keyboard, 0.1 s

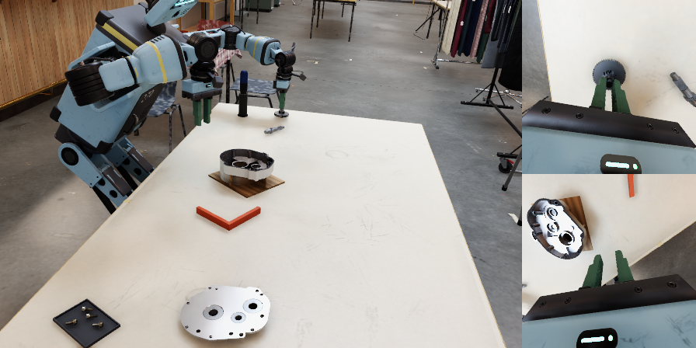R -149 449 1263, -1 100 0, -66 -1 -76, 24. L 127 624 2004, 0 100 0, -19 0 -98, 12. Base. Camera 1446, 2 44 90, 100 -5 0

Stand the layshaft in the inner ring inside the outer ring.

L> a3 r14 s5 k1 x11
